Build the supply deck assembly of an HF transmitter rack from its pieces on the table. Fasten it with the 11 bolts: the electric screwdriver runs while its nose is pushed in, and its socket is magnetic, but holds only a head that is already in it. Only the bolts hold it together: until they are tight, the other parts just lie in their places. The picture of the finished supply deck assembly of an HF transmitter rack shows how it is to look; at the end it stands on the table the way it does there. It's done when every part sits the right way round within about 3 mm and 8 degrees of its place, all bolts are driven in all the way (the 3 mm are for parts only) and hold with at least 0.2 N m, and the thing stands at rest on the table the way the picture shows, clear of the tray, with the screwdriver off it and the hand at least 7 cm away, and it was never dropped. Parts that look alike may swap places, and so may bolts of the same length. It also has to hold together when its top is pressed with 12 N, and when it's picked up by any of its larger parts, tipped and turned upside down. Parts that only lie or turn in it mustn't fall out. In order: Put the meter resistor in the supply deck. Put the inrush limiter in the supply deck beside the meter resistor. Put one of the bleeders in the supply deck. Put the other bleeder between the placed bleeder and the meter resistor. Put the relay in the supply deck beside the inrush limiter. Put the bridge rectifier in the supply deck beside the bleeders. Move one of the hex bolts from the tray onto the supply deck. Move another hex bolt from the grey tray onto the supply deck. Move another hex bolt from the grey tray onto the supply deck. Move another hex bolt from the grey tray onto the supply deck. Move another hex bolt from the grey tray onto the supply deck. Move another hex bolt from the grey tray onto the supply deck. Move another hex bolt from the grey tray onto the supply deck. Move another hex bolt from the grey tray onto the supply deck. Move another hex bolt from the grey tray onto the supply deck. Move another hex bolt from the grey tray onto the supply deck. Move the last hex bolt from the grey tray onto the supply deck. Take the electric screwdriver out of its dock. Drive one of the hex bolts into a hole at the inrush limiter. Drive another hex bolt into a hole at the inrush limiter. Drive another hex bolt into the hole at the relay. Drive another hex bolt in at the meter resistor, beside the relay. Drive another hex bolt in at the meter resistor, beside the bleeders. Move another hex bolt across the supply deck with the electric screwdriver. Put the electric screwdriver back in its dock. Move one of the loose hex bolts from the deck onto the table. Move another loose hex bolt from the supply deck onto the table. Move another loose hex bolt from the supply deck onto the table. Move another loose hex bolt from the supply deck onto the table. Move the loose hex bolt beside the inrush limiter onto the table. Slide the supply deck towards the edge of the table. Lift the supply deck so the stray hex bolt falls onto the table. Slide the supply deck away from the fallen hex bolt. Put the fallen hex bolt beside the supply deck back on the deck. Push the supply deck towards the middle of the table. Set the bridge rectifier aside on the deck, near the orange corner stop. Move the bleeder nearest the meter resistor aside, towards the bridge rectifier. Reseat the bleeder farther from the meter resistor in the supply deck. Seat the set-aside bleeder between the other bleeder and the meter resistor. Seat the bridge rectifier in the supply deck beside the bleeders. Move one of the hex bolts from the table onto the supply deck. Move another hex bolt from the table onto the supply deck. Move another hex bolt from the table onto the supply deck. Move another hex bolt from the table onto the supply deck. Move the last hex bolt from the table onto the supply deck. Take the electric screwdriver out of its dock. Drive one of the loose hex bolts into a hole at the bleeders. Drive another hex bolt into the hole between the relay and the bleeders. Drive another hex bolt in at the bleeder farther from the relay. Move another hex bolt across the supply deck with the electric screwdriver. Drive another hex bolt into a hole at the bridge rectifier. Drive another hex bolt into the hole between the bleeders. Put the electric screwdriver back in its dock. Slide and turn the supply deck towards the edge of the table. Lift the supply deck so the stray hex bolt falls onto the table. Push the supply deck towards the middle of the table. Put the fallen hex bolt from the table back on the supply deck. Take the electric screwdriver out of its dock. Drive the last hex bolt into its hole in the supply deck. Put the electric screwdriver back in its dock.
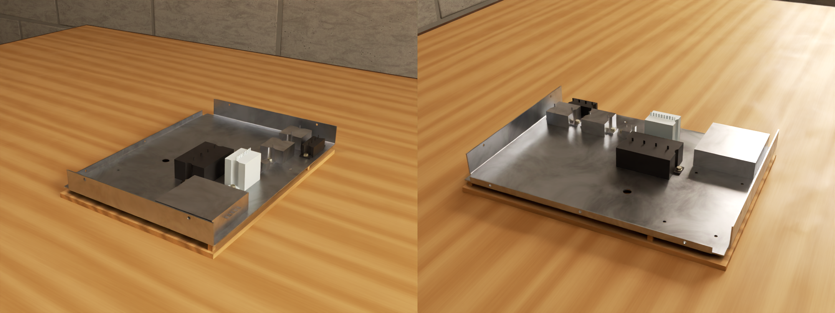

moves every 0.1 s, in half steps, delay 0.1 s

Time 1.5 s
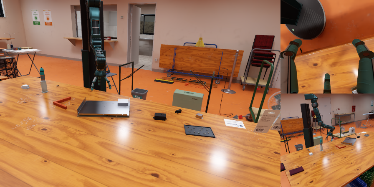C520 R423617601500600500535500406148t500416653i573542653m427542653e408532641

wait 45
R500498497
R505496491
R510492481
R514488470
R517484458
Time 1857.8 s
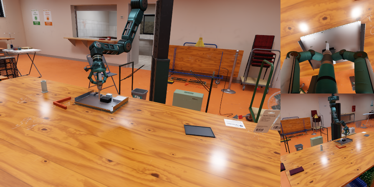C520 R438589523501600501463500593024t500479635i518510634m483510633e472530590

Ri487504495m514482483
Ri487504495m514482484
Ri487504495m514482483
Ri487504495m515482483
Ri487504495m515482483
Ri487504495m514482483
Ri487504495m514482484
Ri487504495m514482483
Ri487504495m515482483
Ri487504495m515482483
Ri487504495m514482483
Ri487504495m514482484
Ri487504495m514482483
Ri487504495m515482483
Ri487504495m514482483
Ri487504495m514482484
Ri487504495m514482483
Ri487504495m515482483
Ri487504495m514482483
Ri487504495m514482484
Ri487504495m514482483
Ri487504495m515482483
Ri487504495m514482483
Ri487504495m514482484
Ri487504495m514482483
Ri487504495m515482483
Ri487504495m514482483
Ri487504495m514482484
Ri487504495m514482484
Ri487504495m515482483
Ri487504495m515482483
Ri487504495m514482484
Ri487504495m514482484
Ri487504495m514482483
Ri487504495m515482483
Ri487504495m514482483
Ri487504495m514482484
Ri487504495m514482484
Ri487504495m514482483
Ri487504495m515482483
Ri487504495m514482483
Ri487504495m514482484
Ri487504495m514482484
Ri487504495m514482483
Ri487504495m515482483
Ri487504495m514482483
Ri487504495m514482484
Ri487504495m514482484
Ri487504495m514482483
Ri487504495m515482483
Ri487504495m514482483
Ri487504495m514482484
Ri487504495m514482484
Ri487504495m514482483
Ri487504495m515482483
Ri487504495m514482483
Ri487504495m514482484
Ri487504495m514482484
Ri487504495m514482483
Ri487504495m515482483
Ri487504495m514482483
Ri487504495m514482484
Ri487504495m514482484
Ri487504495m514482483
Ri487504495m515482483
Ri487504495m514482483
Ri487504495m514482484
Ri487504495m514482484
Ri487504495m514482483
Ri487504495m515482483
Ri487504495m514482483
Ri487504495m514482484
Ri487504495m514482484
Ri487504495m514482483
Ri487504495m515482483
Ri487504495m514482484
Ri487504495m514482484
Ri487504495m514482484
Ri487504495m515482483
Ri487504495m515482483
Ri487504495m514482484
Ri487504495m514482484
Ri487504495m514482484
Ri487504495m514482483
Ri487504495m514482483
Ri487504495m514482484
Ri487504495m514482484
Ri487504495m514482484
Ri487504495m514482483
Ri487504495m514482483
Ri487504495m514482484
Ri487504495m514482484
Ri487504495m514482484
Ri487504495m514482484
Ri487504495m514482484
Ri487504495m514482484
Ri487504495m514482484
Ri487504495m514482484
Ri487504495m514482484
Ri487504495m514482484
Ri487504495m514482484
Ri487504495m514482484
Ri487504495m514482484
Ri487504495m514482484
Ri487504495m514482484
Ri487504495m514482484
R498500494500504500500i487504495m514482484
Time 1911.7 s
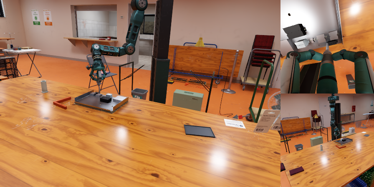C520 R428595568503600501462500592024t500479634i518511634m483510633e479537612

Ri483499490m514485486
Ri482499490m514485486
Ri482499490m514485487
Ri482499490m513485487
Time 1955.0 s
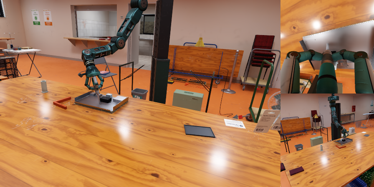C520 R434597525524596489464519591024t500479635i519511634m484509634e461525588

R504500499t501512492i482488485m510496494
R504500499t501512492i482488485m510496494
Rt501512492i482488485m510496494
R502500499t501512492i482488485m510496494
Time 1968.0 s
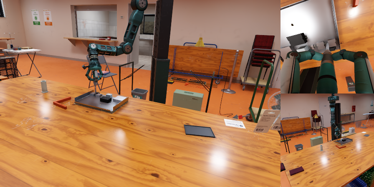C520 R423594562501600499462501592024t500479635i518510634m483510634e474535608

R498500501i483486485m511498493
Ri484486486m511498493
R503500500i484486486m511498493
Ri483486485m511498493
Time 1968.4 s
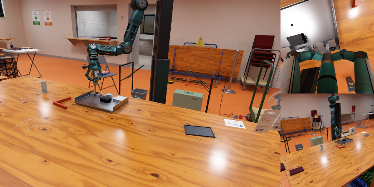C520 R422594562501600499462501592024t500479635i518510634m483510634e474535608

R504500499i483486485m511498493
R502500499i484486485m511498493
Ri484486486m511498493
R500500500i484486486m511498493
Ri483486485m511498493
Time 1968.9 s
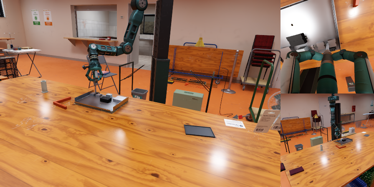C520 R423595562501600499462501592024t500479635i518510634m483510634e474536608

Ri483485485m511498493
Ri484486485m511498493
Ri484486486m511498493
Ri484486486m511498493
Ri484485485m511498493
R500500500i483485485m511498493
Ri484486485m511498493
R500500500i484486486m511498493
Ri484486486m511498493
Ri484485485m511498493
Ri483485485m511498493
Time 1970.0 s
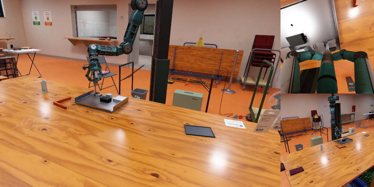C520 R423595561501600499462501592024t500479635i518510634m483510634e474535608

Ri484485485m511498493
Ri484486486m511498493
Ri484486486m511498493
Ri484485485m511498493
Ri484485485m511498493
Ri484485485m511498493
Ri484485485m511498493
Ri484485485m511498493
Ri484485485m511498493
Ri484485485m511498493
Ri484485485m511498493
Ri484485485m511498493
Ri484485485m511498493
Ri484485485m511498493
Ri484485485m511498493
Ri484485485m511498493
Ri484485485m511498493
Ri484485485m511498493
Ri484485485m511498493
Ri484485485m511498493
Ri484485485m511498493
Ri484485485m511498493
Ri484485485m511498493
Ri484485485m511498493
Ri484485485m511498493
Ri484485485m511498493
Ri484485485m511498493
Ri484485485m511498493
Ri484485485m511498493
Ri484485485m511498493
Ri484485485m511498493
Ri484485485m511498493
Ri484485485m511498493
Ri484485485m511498493
Ri484485485m511498493
Ri484485485m511498493
Ri484485485m511498493
R504496499i484485485m511498493
R507496499i484485485m511498493
Ri484485486m511498493
R503500500i485485486m511498493
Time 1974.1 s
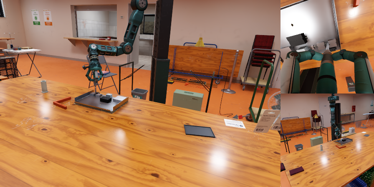C520 R423595561500600499462501592024t500479635i518511634m483510634e474536608

R497500503i485485487m511498493
R495500504i485485486m511498493
R494500499i484485486m511498493
R497500497i484485485m511498493
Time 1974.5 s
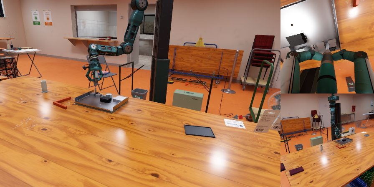C520 R423595562500600499462501592024t500479635i518510634m483510634e474536609

R503500497i484485485m511498493
R506500501i484485486m511498493
R504500505i485485486m511498493
R501500504i485485486m511498493
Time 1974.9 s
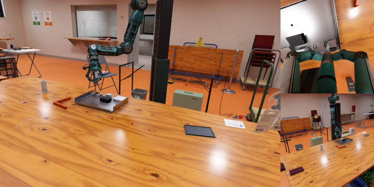C520 R423595561500600499462501592024t500479635i518510634m483510634e474536608

R497500500i485485486m511498493
R497500497i485485486m511498493
R499502498i484485486m511498493
Ri484485486m511498493
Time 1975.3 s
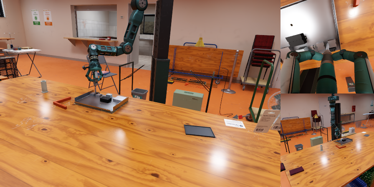C520 R423596561501600499462501592024t500479635i518510634m483510634e474535608

R500504500i485485486m511498493
R500506500i485485486m511498493
R498508501i485485487m511498494
Ri486485487m511498493
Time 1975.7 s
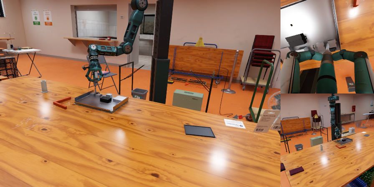C520 R423596561500600499462501592024t500479635i518510634m483510633e474535608

Ri485485487m511498494
Ri485485486m511498493
R499506498i485485487m511498494
Ri485485487m511498494
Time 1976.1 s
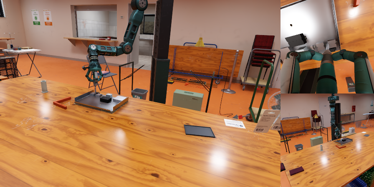C520 R422596562501600499462501592024t500479634i518510634m483510633e474535608

R502506499i485485487m511498494
R503506500i485485487m511498494
R504506502i486485487m511498494
Ri486485487m511498494
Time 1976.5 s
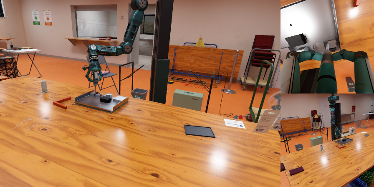C520 R423596561500600499462501592024t500479634i518510634m483510633e474535608

R501506504i486485487m511498494
Ri486485487m511498494
R501506502i485485487m511498494
R500506500i485485487m511498494
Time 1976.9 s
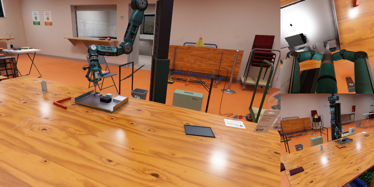C520 R423596562500600499461501592024t500479634i518510634m483510633e474535608

Ri486485487m511498494
Ri486485487m511498494
R500504500i485485487m511499494
Ri485485487m511499494
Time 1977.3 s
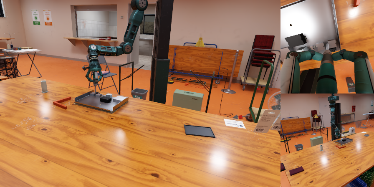C520 R423596562500600499461501592024t500479634i518510634m483510633e474535608

Ri485485487m511499494
Ri486485487m511499494
R501502502i486485487m511499494
R501498502i485485487m511499494
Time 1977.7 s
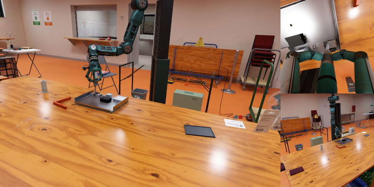C520 R422596561500600499462501592024t500479634i518510634m483510633e474535608

R501498502i485485487m511499494
R501498502i485485487m511499494
Ri485485486m511499493
Ri485485486m511499494
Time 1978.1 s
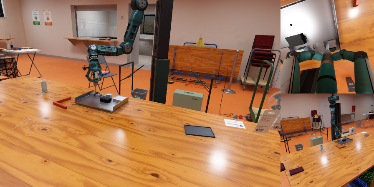C520 R423596562500600499462501592024t500479635i518510634m483510633e474536608

Ri485485486m511499494
Ri485485486m511499494
Ri485485486m511499494
Ri485485486m511499494
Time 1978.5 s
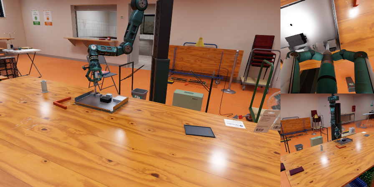C520 R423596562500600499462501592024t500479635i518510634m483510634e474536609

Ri485484486m511499494
Ri485484486m511499494
Ri485485486m511499493
Ri485485486m511499493
Ri485484486m511499493
Ri485484486m511499494
Ri485484486m511499493
R502496499i485484486m511499493
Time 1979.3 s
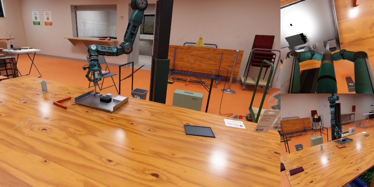C520 R423596562500600499462501592024t500479635i518510634m483510634e474536608

Ri485484486m511499493
R500494497i485484486m511499494
R499490498i485484486m511499494
Ri485484485m511499493
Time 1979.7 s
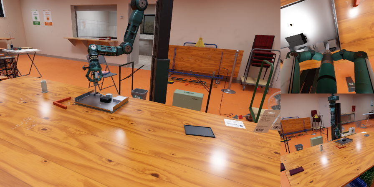C520 R423596561501600499462501592024t500479635i518510634m483510634e474536608

R500496500i484484485m511499493
R500502500i485484485m511499493
R502502499i485484486m511499494
R503502500i485484486m511499494
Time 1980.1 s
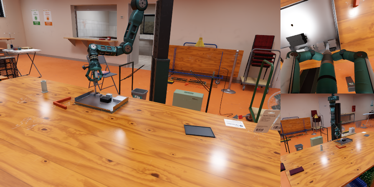C520 R423595561501600499462501592024t500479635i518510634m483510633e474535608

R506500501i485484485m511499493
Ri485484486m511499494
Ri485484486m511499494
Ri485484486m511499494
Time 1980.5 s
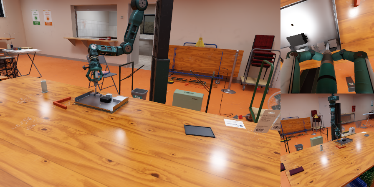C520 R423595561501600499462501592024t500479635i518510634m483510633e474536608

Ri485484486m511499494
R498500501i485484486m511499494
R496500501i485484486m511499494
R497500503i485484486m511499494
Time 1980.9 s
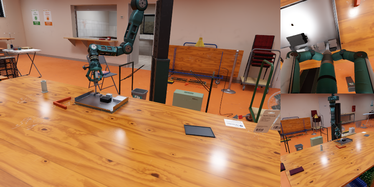C520 R423595561501600499462501592024t500479635i518510634m483510633e474536608

R498502504i485484486m511499494
Ri485484486m511499494
R501502504i485484486m511499494
R503500503i485484486m511499494
